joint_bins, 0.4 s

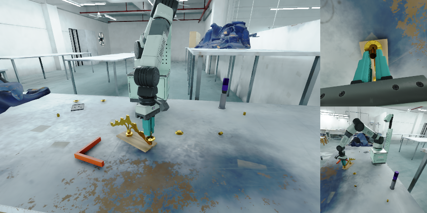R joints -32 57 -25 96 39 36 101, 493 100 78, -1 0 -100, 90 -43 -1, 14. Camera 1032 231 401, -92 -14 -36, -15 99 0

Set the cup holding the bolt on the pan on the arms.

128 129 129 128 129 127 128 30
